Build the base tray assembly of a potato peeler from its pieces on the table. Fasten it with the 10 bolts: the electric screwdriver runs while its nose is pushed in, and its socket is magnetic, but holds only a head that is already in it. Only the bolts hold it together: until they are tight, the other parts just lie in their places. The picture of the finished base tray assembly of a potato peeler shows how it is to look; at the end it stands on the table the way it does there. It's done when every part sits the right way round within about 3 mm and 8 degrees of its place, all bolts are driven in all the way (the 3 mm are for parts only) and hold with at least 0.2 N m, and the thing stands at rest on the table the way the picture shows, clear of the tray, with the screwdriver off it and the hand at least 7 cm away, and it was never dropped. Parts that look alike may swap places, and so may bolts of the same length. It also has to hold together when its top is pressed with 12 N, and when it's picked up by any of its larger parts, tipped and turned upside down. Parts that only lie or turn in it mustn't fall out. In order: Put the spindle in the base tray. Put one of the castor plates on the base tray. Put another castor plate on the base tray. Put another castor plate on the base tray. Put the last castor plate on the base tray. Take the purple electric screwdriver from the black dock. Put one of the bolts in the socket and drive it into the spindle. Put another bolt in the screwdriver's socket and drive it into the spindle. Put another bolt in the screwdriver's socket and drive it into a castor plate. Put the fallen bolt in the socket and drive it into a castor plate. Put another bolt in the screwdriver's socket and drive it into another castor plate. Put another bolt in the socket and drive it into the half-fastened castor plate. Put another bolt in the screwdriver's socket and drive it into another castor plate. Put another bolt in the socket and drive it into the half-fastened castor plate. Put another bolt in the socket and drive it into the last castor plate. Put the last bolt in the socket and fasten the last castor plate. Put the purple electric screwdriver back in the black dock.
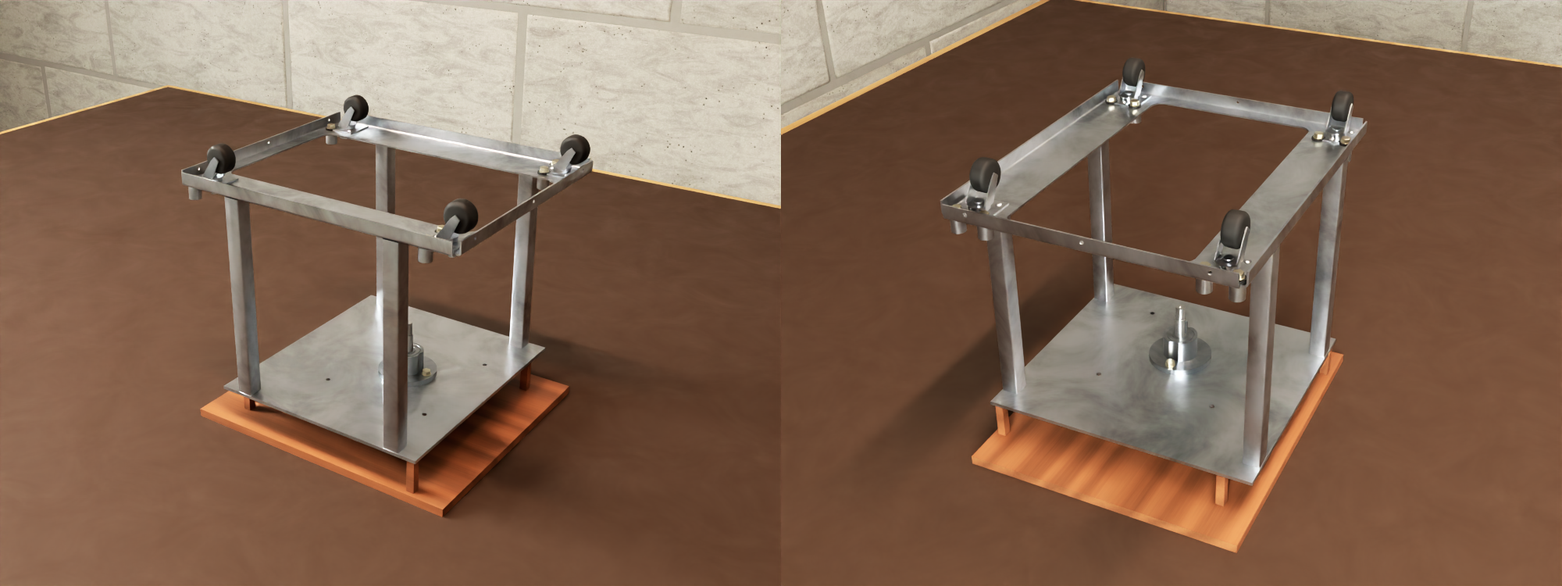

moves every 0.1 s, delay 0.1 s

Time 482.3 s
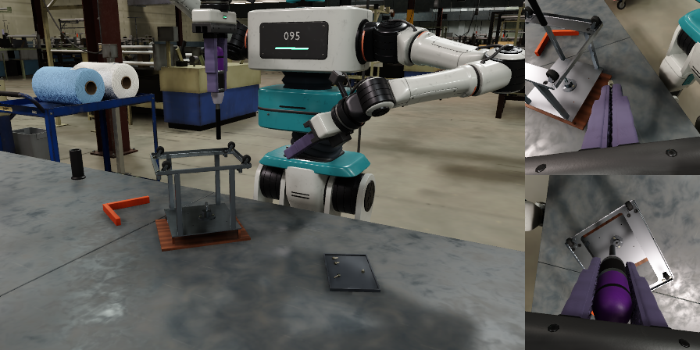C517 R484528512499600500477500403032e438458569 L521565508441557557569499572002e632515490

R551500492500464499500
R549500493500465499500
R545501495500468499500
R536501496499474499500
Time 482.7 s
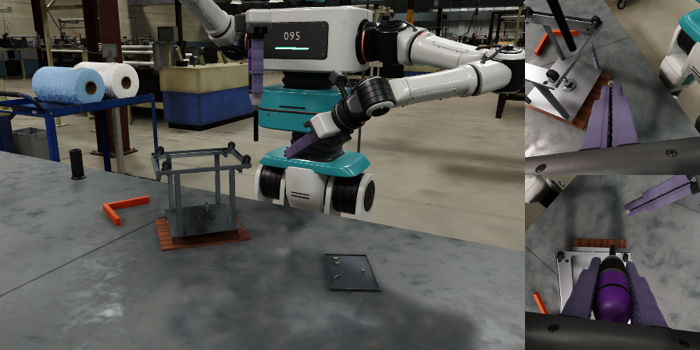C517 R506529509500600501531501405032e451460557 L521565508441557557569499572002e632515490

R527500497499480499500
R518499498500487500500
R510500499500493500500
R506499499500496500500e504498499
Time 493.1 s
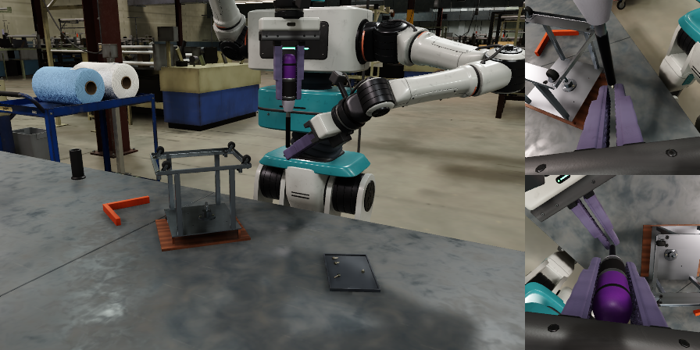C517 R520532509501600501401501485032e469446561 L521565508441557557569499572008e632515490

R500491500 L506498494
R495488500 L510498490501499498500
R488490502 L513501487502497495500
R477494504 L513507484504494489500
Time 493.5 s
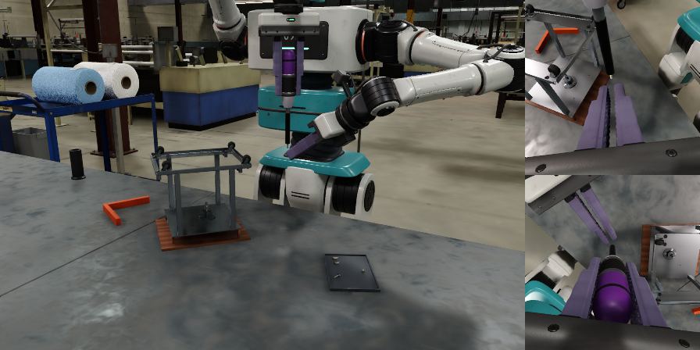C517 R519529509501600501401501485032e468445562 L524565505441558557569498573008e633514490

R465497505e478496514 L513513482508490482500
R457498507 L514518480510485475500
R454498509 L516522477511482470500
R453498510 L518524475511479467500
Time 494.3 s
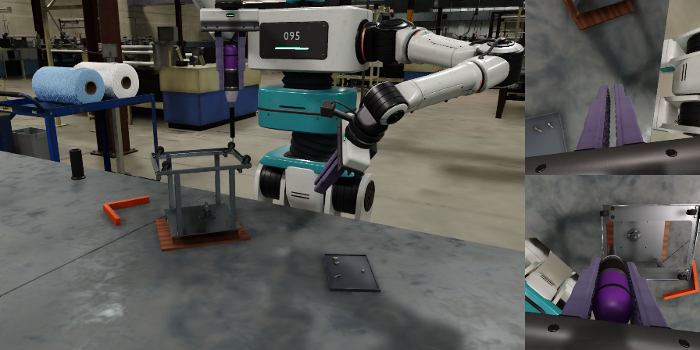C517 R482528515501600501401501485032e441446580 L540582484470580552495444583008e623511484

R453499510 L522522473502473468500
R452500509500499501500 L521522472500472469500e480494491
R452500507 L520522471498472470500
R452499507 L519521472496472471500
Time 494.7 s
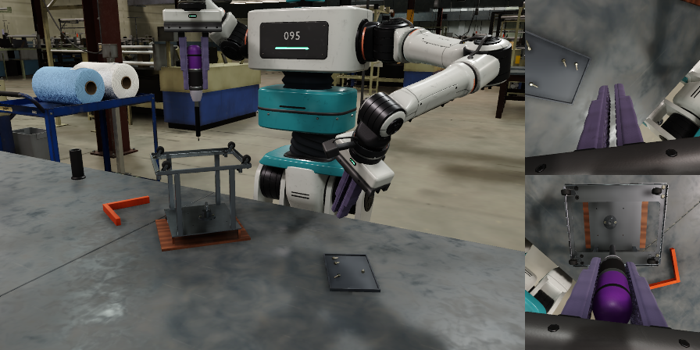C517 R463528519500600500401500484032e433449587 L548590474487587547444454569008e617510481

R453498508 L519521474495473473500
R459501508e483515515 L516519478495477477500
R468504506 L512516484495482482500
R479510504 L507517490496488488500
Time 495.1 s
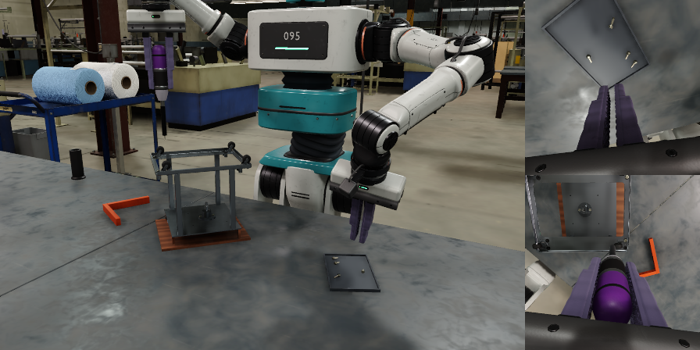C517 R442528522500600500401500484032e425456595 L556599462506591541409488540008e607510478

R489515502 L504519495498494494500
R496515501 L502517498
R499510500 L500512499
R500505500 L500508499
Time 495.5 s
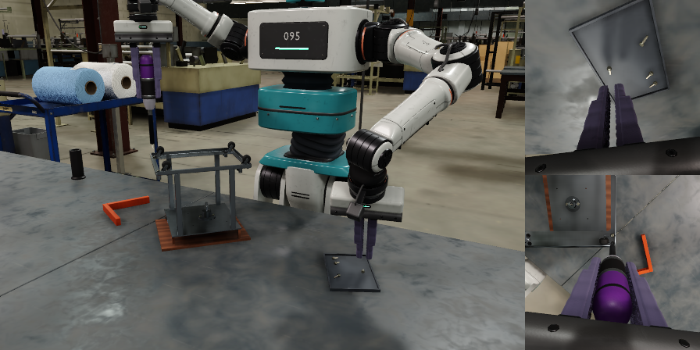C517 R436534523500600501401500484032e421460596 L559607459512591540404500529008e601514478

R501503500 L500504500
hold
L500500500
R500499500
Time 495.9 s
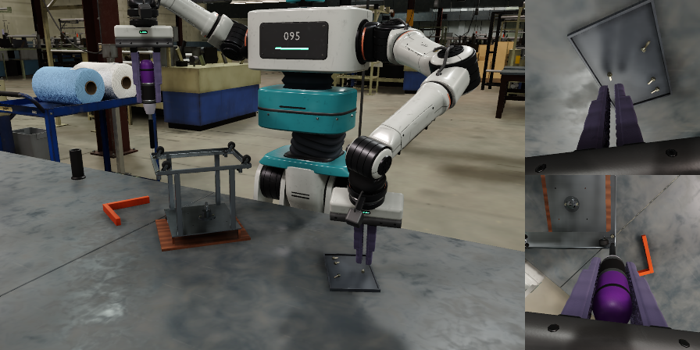C517 R436536523500600501401500484032e421460596 L559609459512591539404500529008e601515478

hold
hold
hold
hold
hold
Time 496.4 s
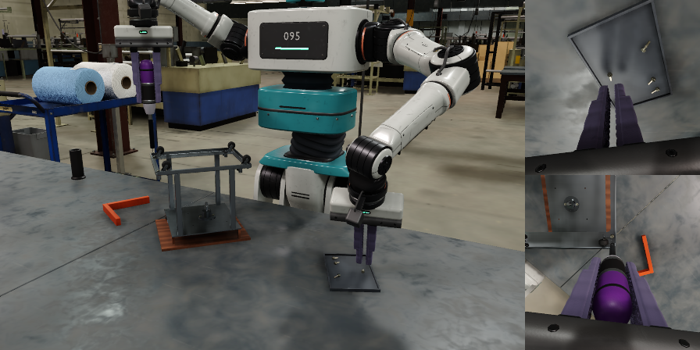C517 R436536523500600501401500484032e421460596 L559609459512591539404500529008e601515478

hold
hold
hold
hold
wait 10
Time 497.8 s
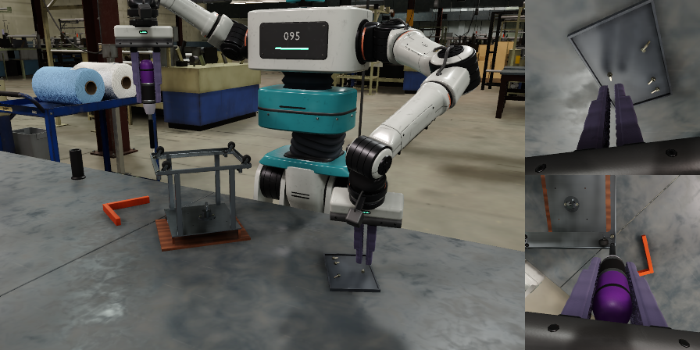C517 R436536523500600501401500484032e421460596 L559609459512591539404500529008e601515478

hold
hold
hold
hold
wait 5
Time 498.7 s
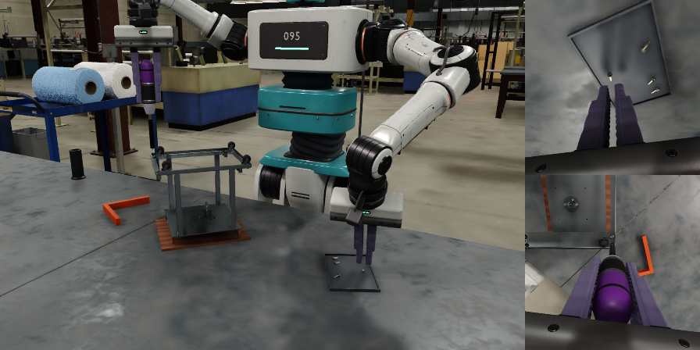C517 R436536523500600501401500484032e421460596 L559609459512591539404500529008e601515478

hold
hold
hold
hold
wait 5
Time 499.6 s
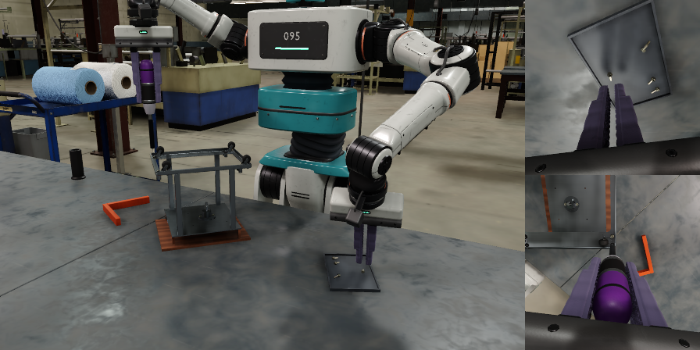C517 R436536523500600501401500484032e421460596 L559609459512591539404500529008e601515478

hold
hold
hold
hold
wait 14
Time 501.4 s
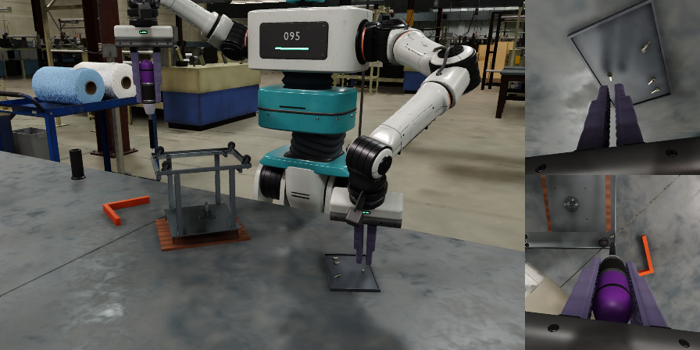C517 R436536523500600501401500484032e421460596 L559609459512591539404500529008e601515478

L500501500499500500500
R500501500 L500503500496500501500
R501502501e496506500 L500504500494500502500
R501502501 L500505500493500502500
R500501500e496507500 L499506499493500502500
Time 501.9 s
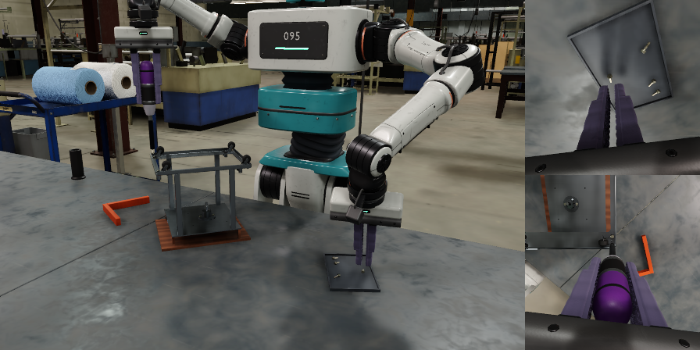C517 R436537523500600501401500484032e420462596 L559610459511594533404500529008e605514478

R500501500 L499505499496500502500
R500501500 L500505500
L501505500
L500504500
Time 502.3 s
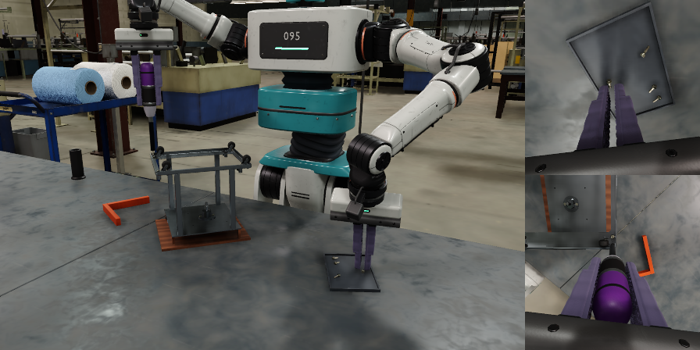C517 R436538523500600501401500484032e419463596 L558612459509596528404500529008e607514479

L500503500499500500500
L500501501
L500501501500500500500
L500501500501500500492
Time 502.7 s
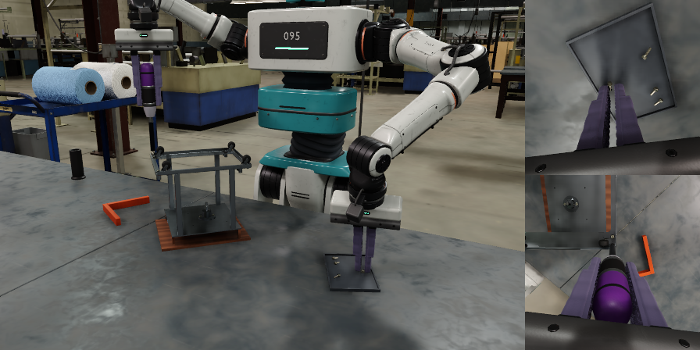C517 R436538523500600501401500484032e419463596 L558613459509596527404500529008e607514479

hold
hold
hold
hold
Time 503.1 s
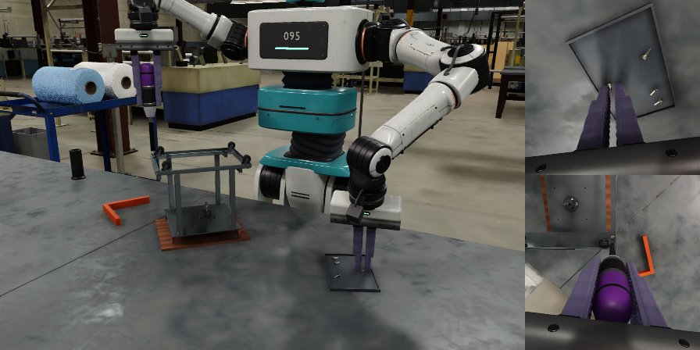C517 R436538523500600501401500484032e419463596 L558613459509596528404500529000e606514479

L501501501
hold
R501499500
hold
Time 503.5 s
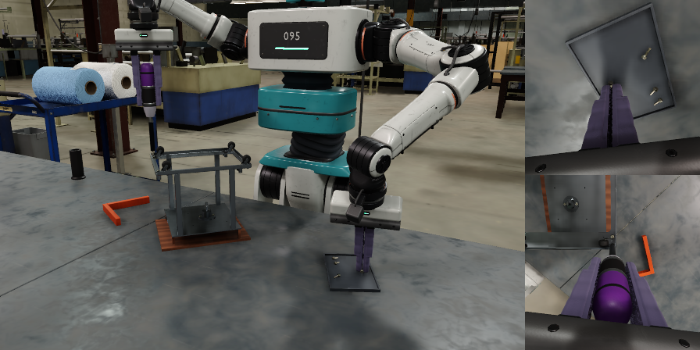C517 R436538523500600501401500484032e419463596 L558613459508596528404500529002e606514479

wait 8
R499501499
hold
R500502500
R501501500
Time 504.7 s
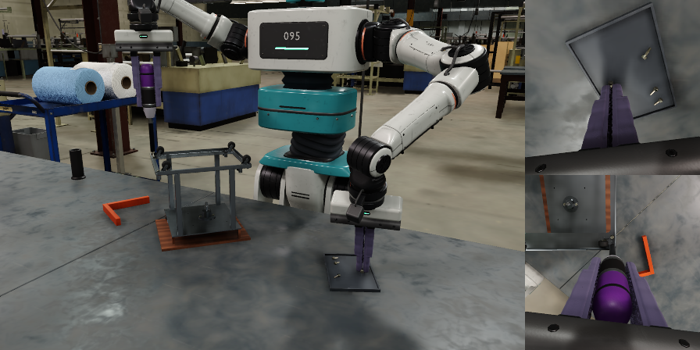C517 R436538523500600501401500484032e419464596 L558613459508596528404500529002e606514479

hold
hold
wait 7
R500501500 L500496501
R501503500 L500489501
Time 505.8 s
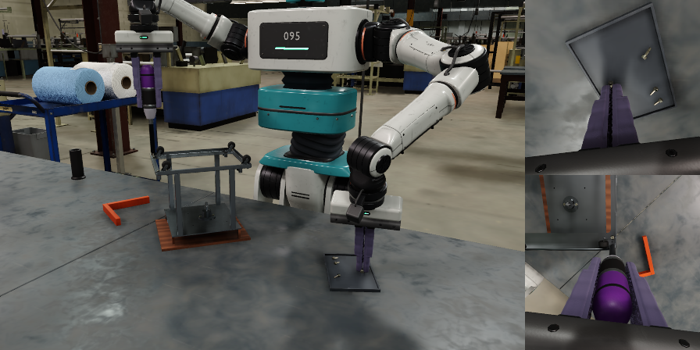C517 R436539523500600501401500484032e419464596 L558613459508596528404500529002e606514479

R500504501 L499480502500502501500
R500504501 L497475504501504504500
R500505500 L493477510503510509500
R500506500 L488481516505516513500
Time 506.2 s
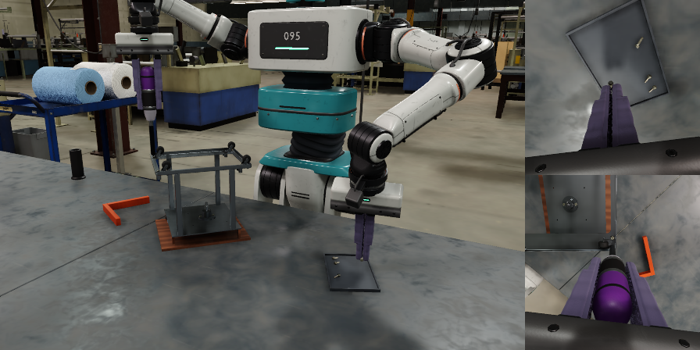C517 R436540523500600500401500484032e419464596 L558606460507596528405497532002e610511479

R500506500 L482482523506523519500
L477480529507528524500
L476478532506531527500e516500506
L475477532505531530500
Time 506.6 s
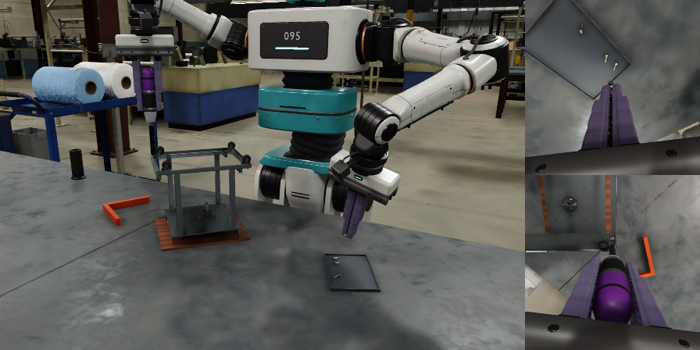C517 R436541523500600501401500484032e419465595 L549596472488592537431465564002e619509482

L475476531503530531500
L476475531500529532500
L476474532498528534500
R500505500 L477475532496526535500
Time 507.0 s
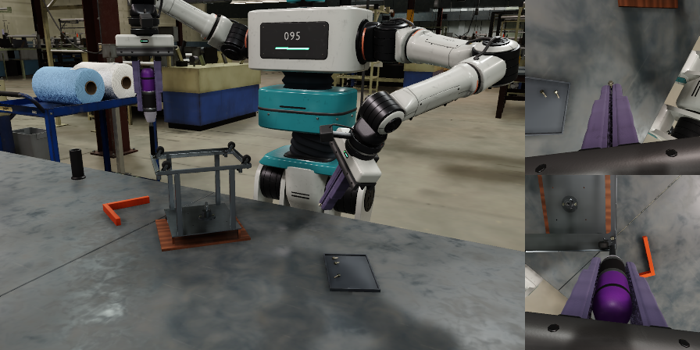C517 R436541523500600501401500484032e419465595 L539586484469582548481446582002e624511485

L477475531494524535500
L476474531492523536500
L478475529491520534500
L481478524490516531500
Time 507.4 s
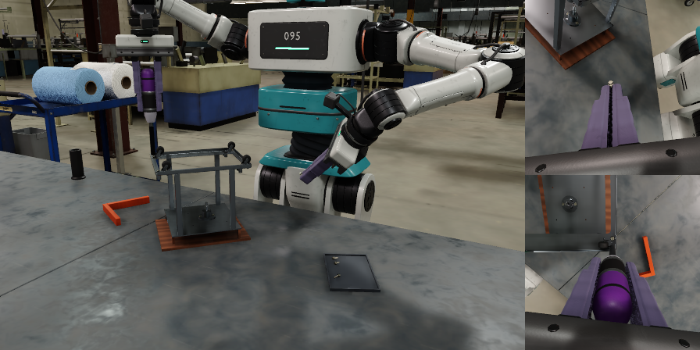C517 R436541523500600501401500484032e419465595 L528575498449565556541461582002e630514489

L485482519492513526500e505504504
L489487514494509519500
R500505500 L493492509496506512500
L496495505498504507500
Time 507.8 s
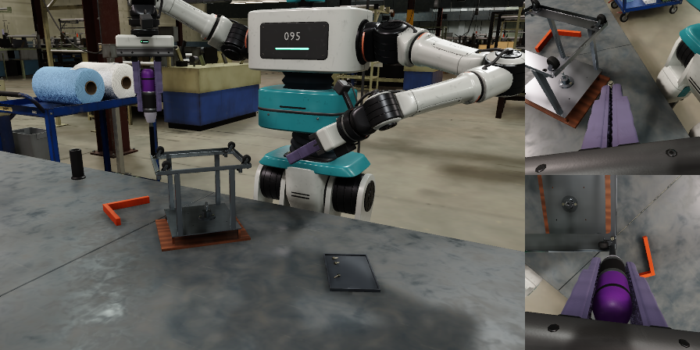C517 R436541523500600501401500484032e419465595 L522567507438550560566493575002e633517491

L498497503499502504500
L499499501500501502500
R500505500 L499500501
hold
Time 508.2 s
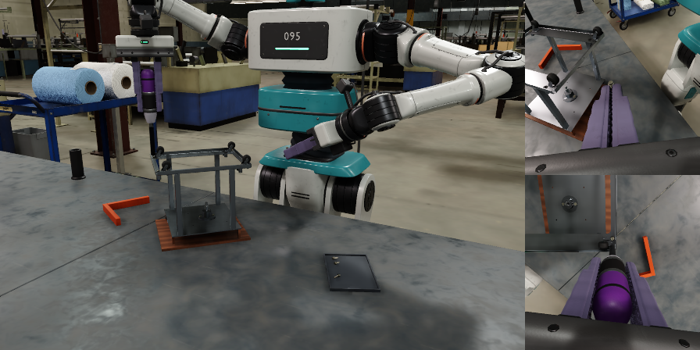C517 R436541523500600501401500484032e419465595 L520565509436547561569499572002e633518491

R499505500
hold
R500505500
R500505500
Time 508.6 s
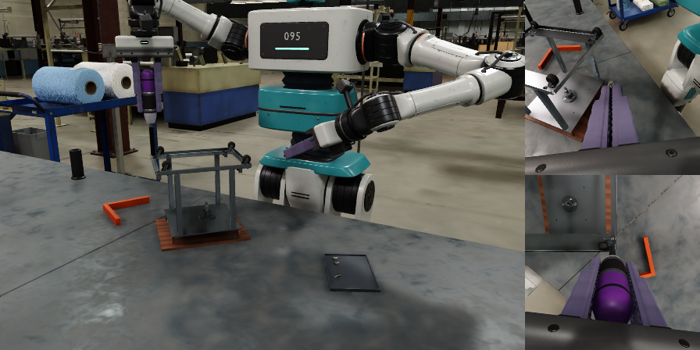C517 R436542523500600501401500484032e419465595 L520565509436547562569499572002e632518491

hold
hold
hold
hold
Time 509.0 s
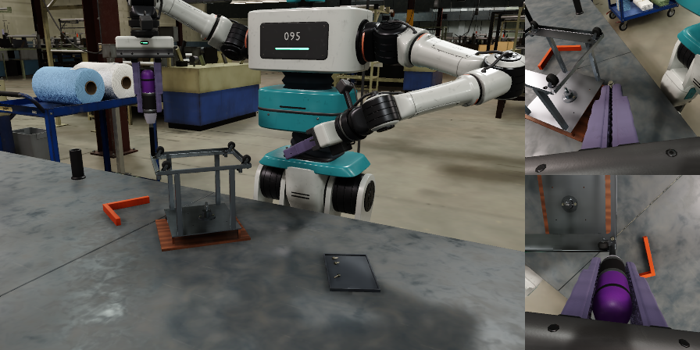C517 R436542523500600501401500484032e419465595 L520565509436547562569499572002e632518491

hold
hold
hold
R500505500
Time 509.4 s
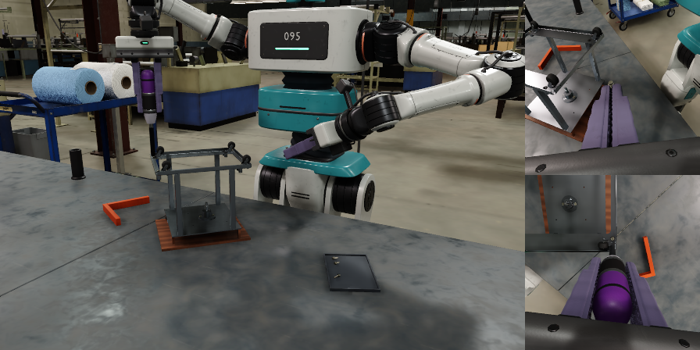C517 R436542523500600501401500483033e418465595 L520565509436547562569499572002e632518491

hold
hold
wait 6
R500503500
R500500500
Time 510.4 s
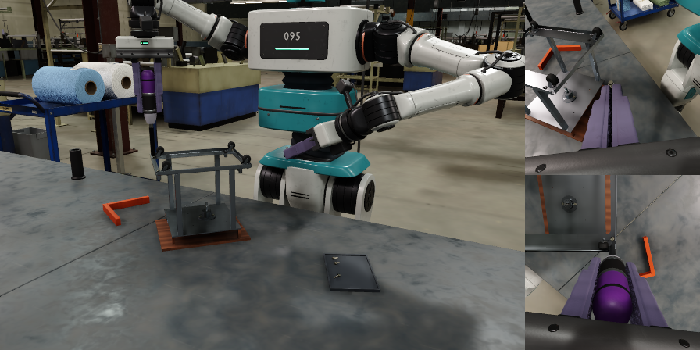C517 R436542523500600501401500484033e419465595 L520565509436547562569499572002e632518491

R500495500
R500492500
R501487500
R501479500
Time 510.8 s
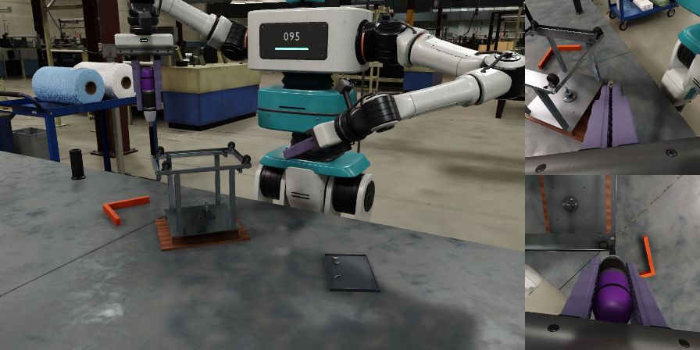C517 R436540523500600501401500484033e419465596 L520565509437547562569499572002e632518491

R501475500
R505475499500497500500
R510479498500493500500e507489498
R519488496500487500500
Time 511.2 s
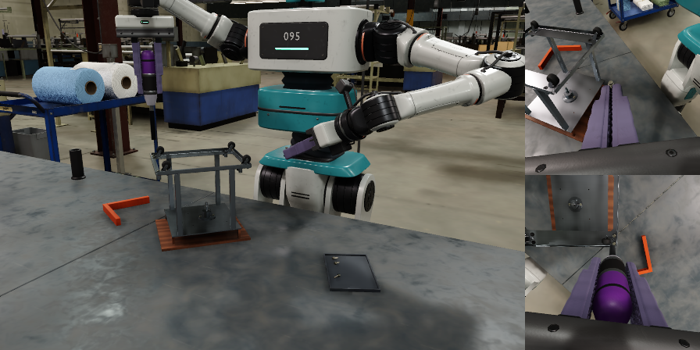C517 R438529523500600500402500479033e421460596 L520565509437547562569499572002e632518491

R529497495500480500500
R539501493500472500500
R547500490500467499500
R551500490500465499500e514496474
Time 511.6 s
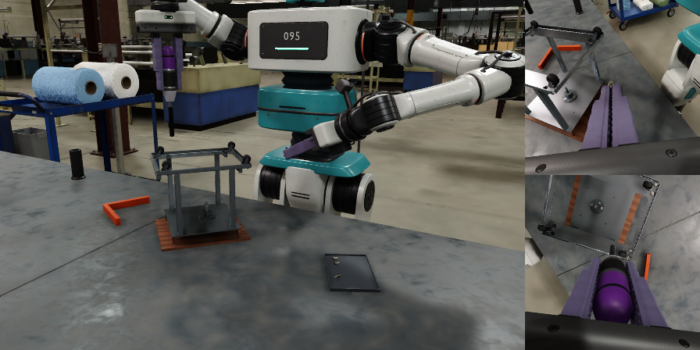C517 R452528520499600500415500448033e423459591 L520565509437547562569499572002e632518491

R552500491500465500500
R551499492500465500500
R550499492500464499500
R550500491500464499500e520500471
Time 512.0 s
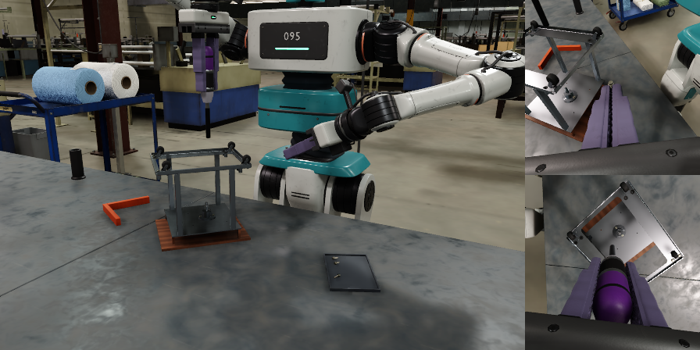C517 R478528516499600501461500408033e433458575 L520565509437547562569499572002e632518491

R549500490500465499500
R549500490500465499500
R548501490499465499500
R546501490499466499500e529504474
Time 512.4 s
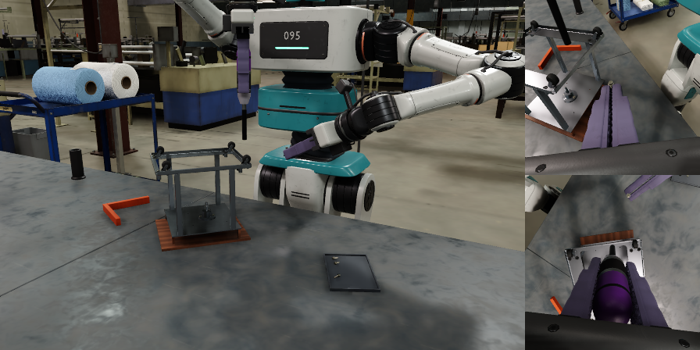C517 R497529512500600501508501400033e441459565 L520565509437547562569499572002e632517491

R543500491500469500500
R535500494500475500500
R525500496499482499500
R515499497499489499500
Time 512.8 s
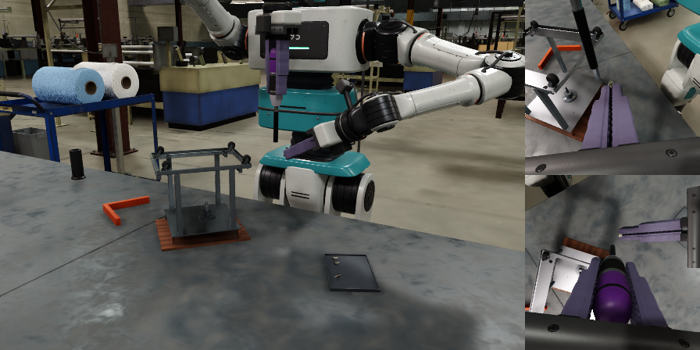C517 R516529509500600500552500415033e455461553 L520565509437547562569499572002e632517491

R509499498500494500500
R505499499500497500500
R503499500500498500500
hold
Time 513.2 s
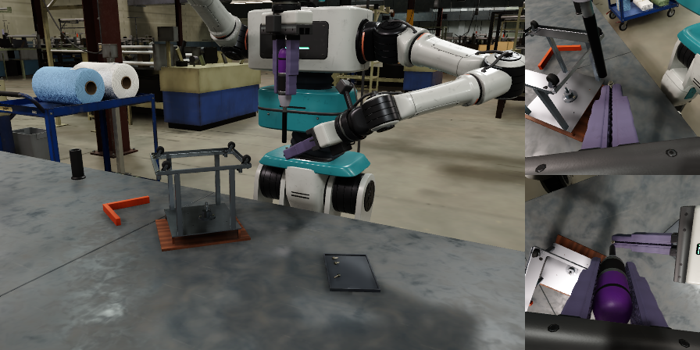C517 R518529508500600500558500418033e457462552 L520565509437547562569499572002e632517491

R500499500
hold
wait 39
R501501501
R503504502
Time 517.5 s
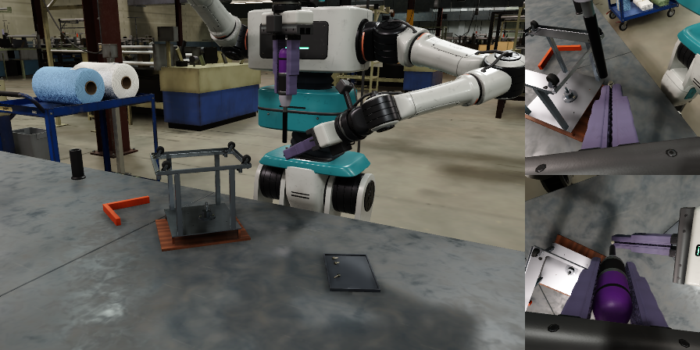C517 R519529508500600500558500418033e457462552 L520565509437547562569499572002e632517491

R503506503
R502505502
R502504501 L500499500
R501503501
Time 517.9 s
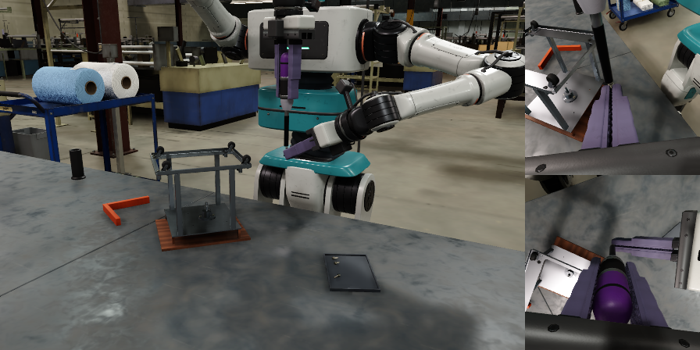C517 R520532509500600500558500418033e458463551 L520565509437547562569499572002e632517491

R500501501500508500500
R500500501500529500500e503491505
R500500501500547500500
R500499500500552500500
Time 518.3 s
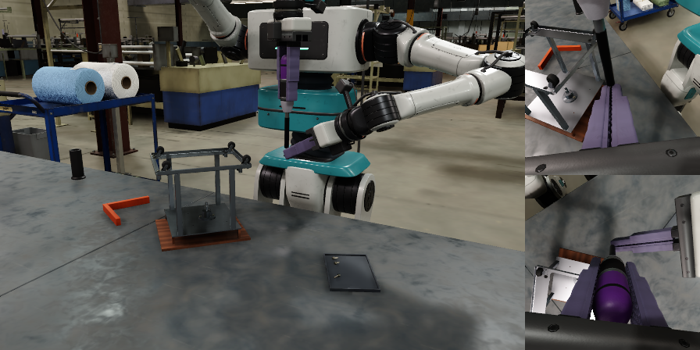C517 R520533509500600500531500405033e458461552 L520565509437547562569499572000e632518491

R500499500500552500500e508484508
R500499500500553500500
R500499501500553500500
R500499501500553500500e511483510
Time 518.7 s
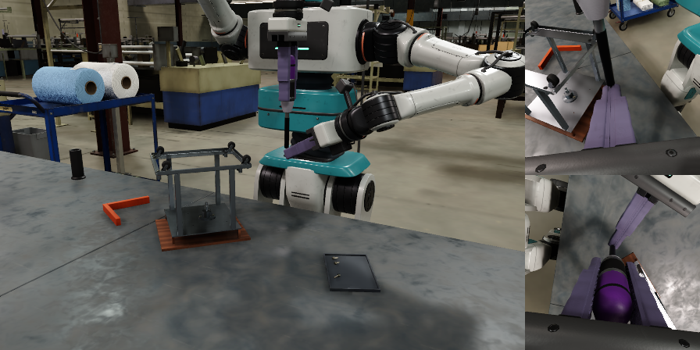C517 R520533509500600500452500412033e461455556 L520565509437547562569499572000e632518491

R500499501500553500500
R501499500500553500500
R501499500500544500500
R501499500500523500500
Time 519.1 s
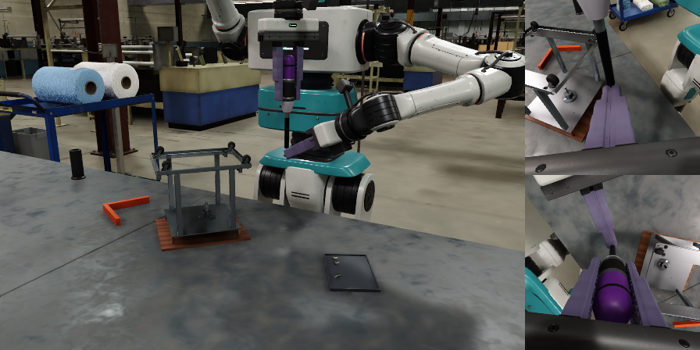C517 R520533509500600500404500473032e466448560 L520565509436546562569499572000e632518491

hold
R500499500
hold
hold
hold
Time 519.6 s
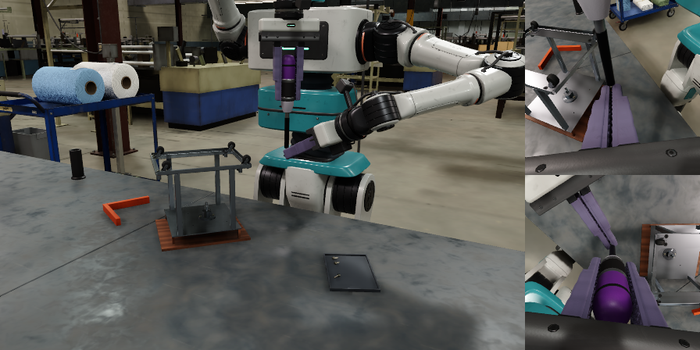C517 R520533509500600500401500485032e468446561 L520565509437547562569499572002e632518491

hold
hold
hold
hold
hold
hold
R501499500500501499500
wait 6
